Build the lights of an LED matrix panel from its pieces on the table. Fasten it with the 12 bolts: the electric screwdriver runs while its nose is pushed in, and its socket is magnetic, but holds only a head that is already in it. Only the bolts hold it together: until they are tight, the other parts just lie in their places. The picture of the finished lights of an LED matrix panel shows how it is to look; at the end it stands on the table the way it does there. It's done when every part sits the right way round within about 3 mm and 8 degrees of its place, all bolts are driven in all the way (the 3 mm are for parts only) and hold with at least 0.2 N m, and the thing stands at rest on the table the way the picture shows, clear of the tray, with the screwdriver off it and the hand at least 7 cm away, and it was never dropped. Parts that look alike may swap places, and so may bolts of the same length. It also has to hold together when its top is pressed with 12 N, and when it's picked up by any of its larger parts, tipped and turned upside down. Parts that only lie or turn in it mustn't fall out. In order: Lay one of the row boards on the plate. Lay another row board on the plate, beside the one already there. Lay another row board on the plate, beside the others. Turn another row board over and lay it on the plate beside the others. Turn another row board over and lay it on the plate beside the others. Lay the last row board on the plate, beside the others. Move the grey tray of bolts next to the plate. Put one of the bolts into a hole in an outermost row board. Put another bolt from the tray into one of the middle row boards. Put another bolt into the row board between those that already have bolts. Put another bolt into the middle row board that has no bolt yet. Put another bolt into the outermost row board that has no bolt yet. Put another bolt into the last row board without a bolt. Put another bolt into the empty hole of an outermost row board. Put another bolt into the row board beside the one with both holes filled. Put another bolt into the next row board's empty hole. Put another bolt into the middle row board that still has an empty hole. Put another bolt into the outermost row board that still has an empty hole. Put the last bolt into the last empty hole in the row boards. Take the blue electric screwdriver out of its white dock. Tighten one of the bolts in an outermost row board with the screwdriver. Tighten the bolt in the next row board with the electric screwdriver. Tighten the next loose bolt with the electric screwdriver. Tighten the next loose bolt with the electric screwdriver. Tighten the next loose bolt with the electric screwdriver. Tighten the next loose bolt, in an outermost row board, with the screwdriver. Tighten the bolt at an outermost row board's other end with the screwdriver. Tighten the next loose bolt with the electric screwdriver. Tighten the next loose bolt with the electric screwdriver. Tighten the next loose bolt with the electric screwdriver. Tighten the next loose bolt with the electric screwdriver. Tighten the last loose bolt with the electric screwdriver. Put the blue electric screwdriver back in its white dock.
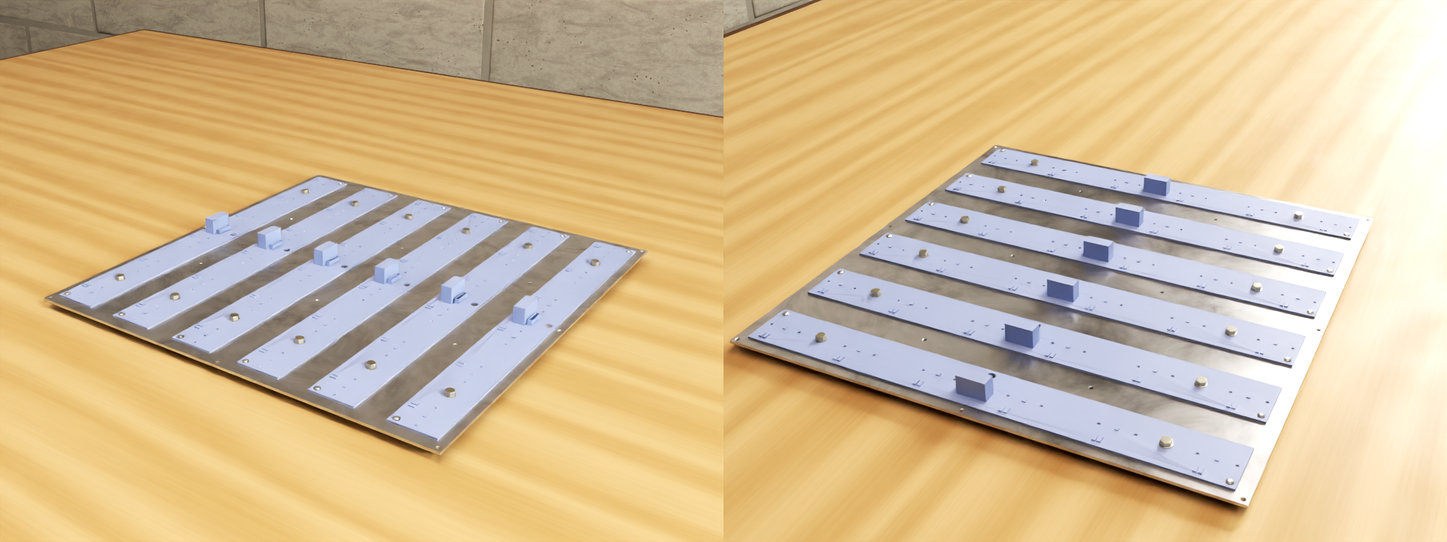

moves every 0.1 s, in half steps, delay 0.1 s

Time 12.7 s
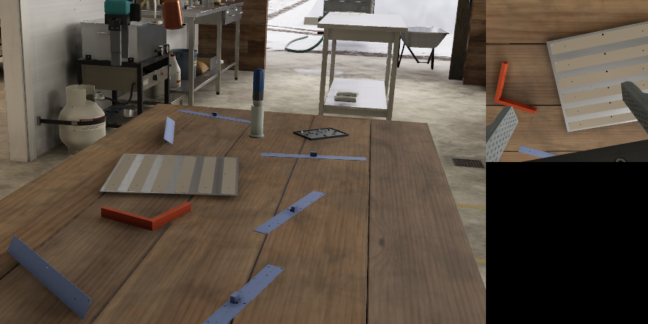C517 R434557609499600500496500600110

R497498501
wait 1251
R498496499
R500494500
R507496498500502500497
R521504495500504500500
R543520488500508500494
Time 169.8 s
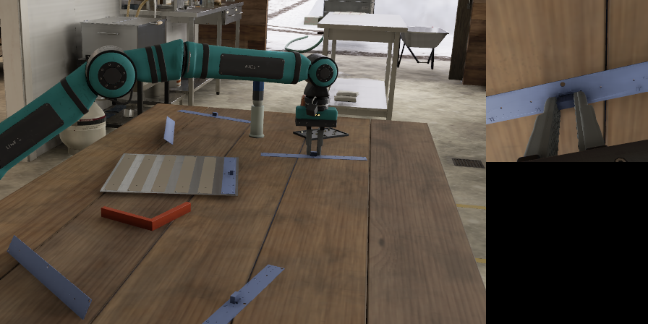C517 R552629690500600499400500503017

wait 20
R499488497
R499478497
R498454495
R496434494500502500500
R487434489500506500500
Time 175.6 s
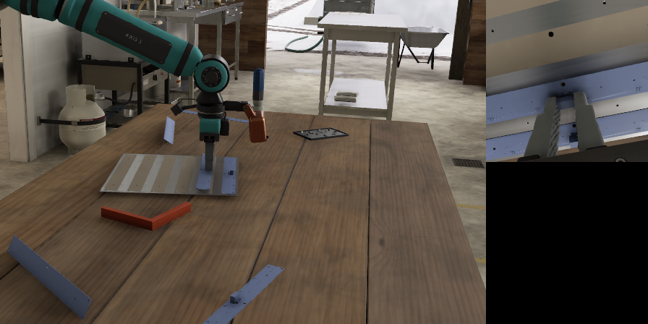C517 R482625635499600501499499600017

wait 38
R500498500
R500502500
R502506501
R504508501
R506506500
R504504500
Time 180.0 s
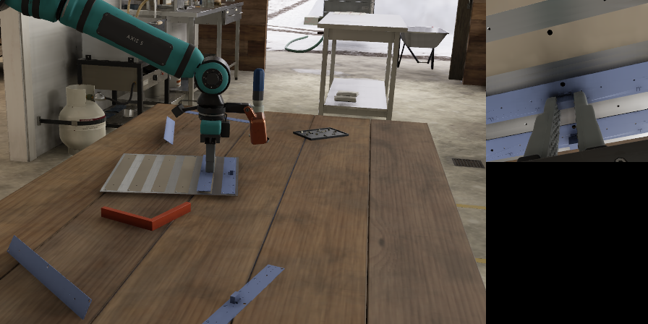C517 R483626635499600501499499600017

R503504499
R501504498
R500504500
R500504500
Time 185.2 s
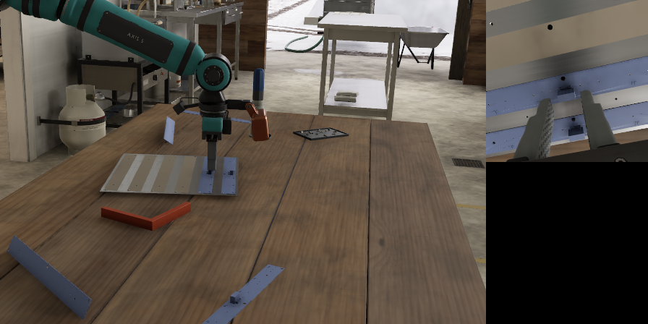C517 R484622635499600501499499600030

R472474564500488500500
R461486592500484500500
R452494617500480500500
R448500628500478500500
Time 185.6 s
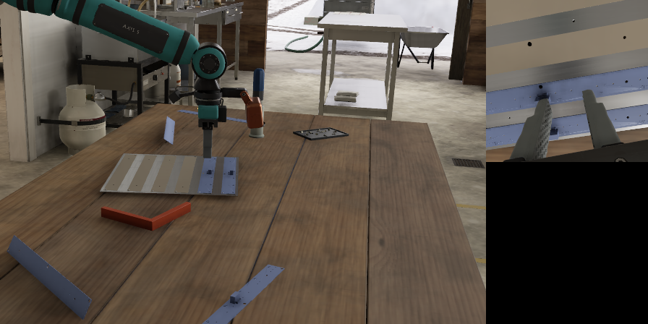C517 R480618646499600500492500600034

R450500633500476500500
R454496634500476500500
R458492636502476501500
R459494638502476501500
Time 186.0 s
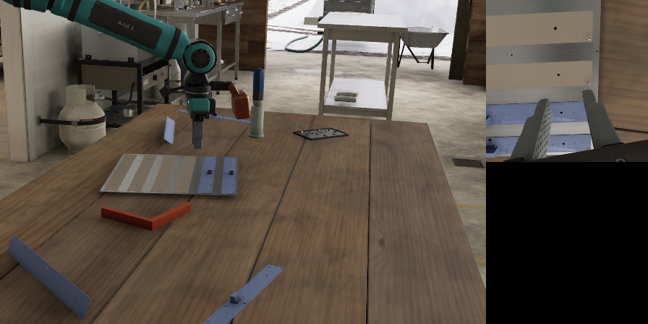C517 R472618667499600500479500598034

R458494640502476501500
R460494641502478501500
R464494638502478501500
R469496636502478501504
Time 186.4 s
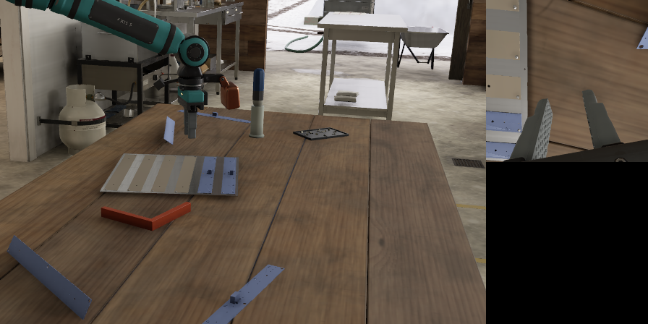C517 R466618687499600500468500595034

R475498631500476500500
R479500631500476500500
R484498629502476501500
R489498628502476501500
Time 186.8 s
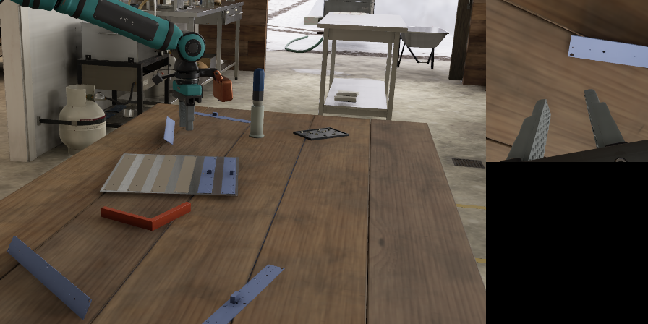C517 R461618711499600499455501589038

R494494630502476501500
R499492634503476499503
R504494634503478499500
R509496631502478501497
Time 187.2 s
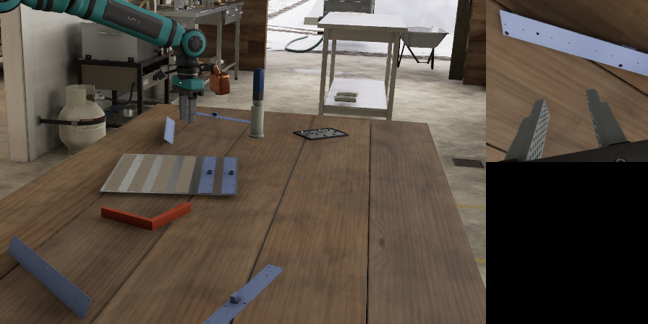C517 R461617732499600499443500582041

R513498631502478501500
R519498633502476501500
R521496634500476500500
R524494635500476500500
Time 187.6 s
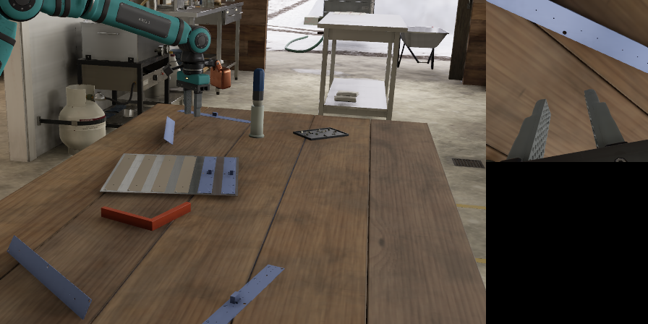C517 R463617754499600499433500574038

R530492637501476498500
R536492639503478499505
R538494640503478499500
R541498637502478501497
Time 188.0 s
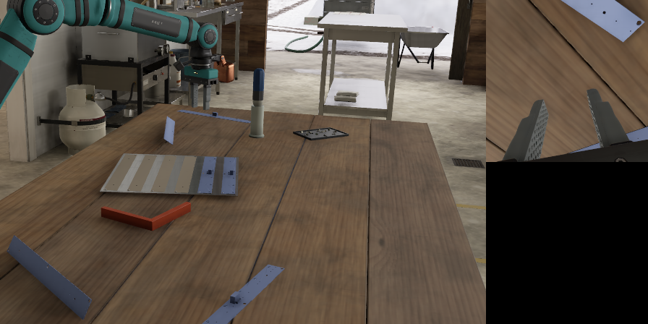C517 R468616774499600499424500566043

R540500632500476500500
R539504623500478500500
R533514602500482500500
R523526575502486501500
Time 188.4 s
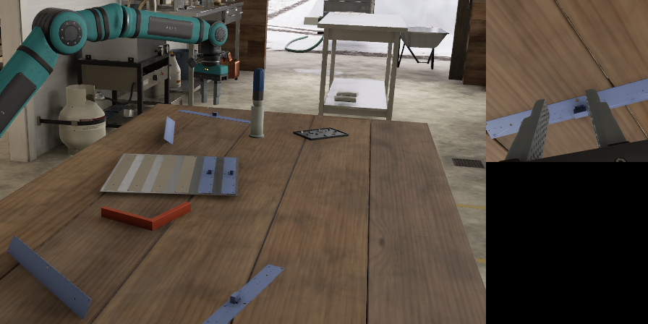C517 R475617798499600499416500554040

R516528544
R508524520
R502514507
hold
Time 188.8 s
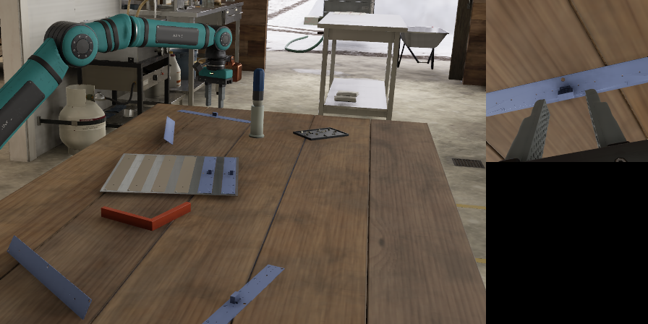C517 R478621806499600499413499550040

hold
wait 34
R499498497
R501500498
R501504498501498498503
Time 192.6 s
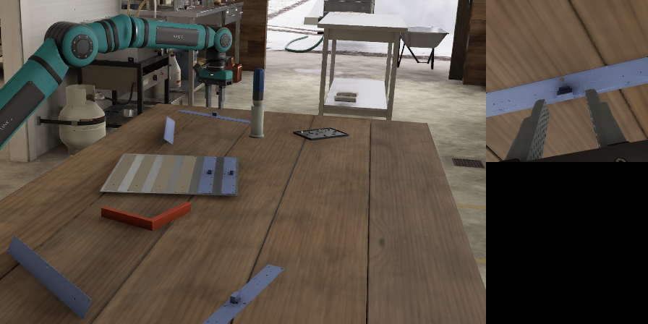C517 R478623806499600499413499550040

R503510499
R501516496500498500488
R501522496500500500500
R501522498
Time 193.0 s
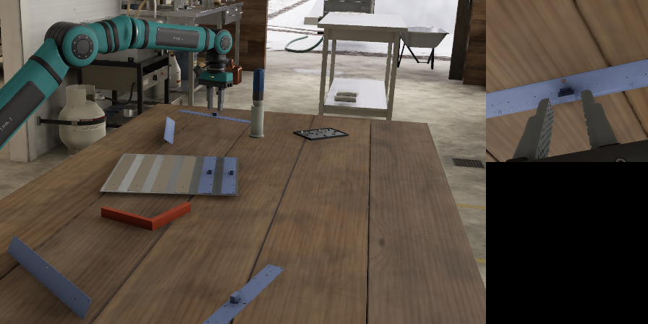C517 R478625806499600500413500549031

R500518500
hold
hold
R499498497500500500503
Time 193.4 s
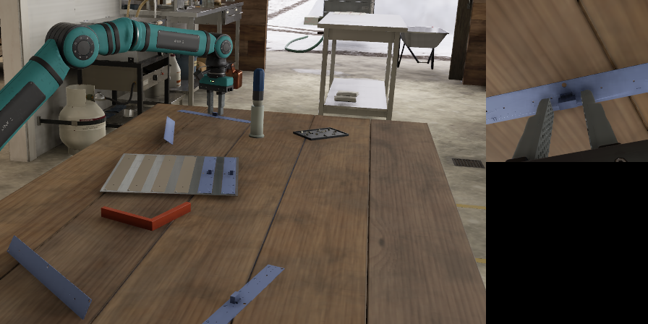C517 R479628806499600499413500550031

R499498497500500500469
hold
hold
hold
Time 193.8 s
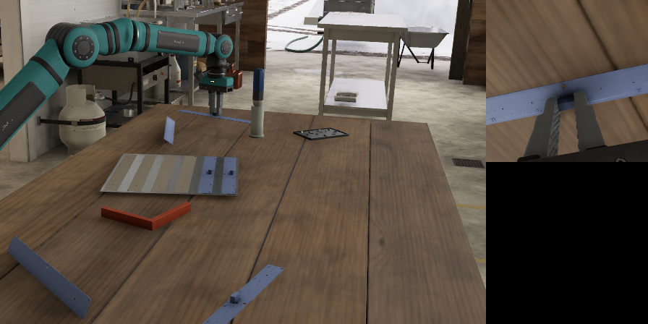C517 R479628806499600499413500550017

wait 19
R498492499
R500482500
R499464497
R498440495
R493430485500502500500
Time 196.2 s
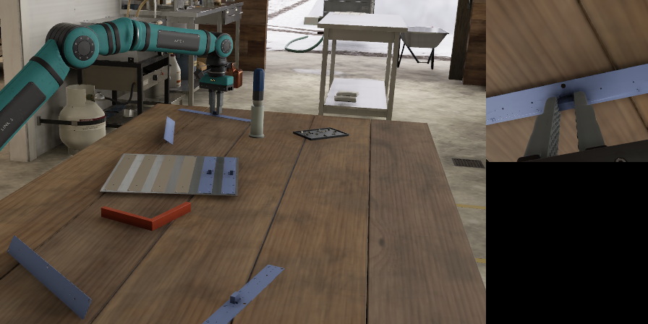C517 R479627806499600499413500550017

R489444466500506500500
R484464441500510500500
R476484410500516500500
R470494384500520500500
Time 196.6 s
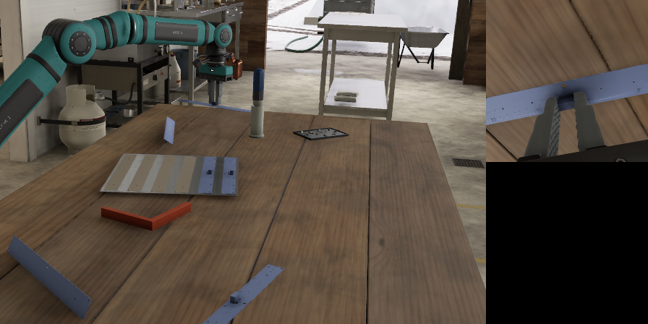C517 R478618802499600499414500552017

R469498371500522500500
R469500365500524500500
R469500360500524500500
R468498358500524500500
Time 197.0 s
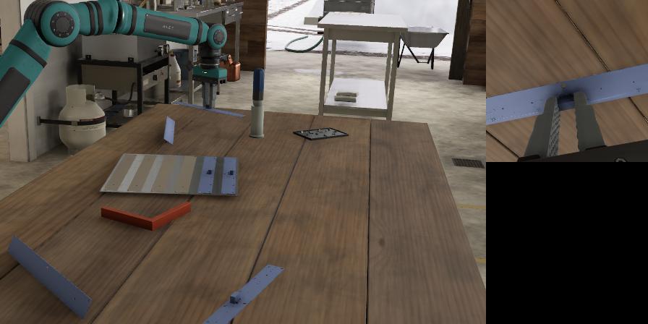C517 R473618783499600500421499562017

R467496360500524500500
R468496362498524499500
R471498361498524499500
R473498360498524499500
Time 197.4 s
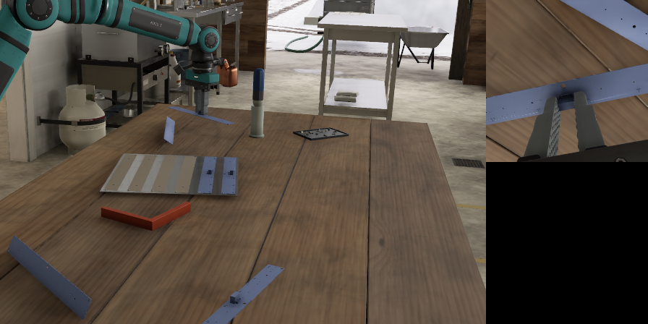C517 R469618760499600500430499572017

R476500357500524500500
R481498356500524500500
R487496358500524500500
R490492360498524499500
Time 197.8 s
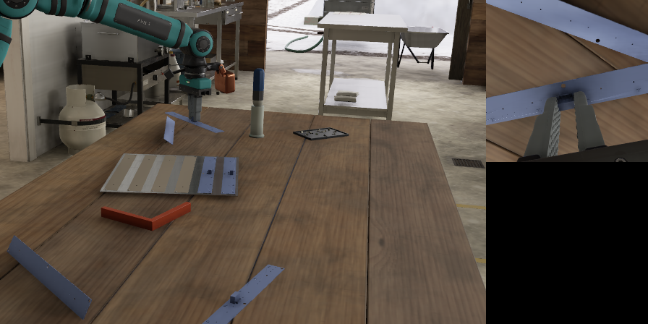C517 R465618738499600500441499581017

R490490362498524499500
R490488360498524499500
R492488356500524500500
R494490355500524500500
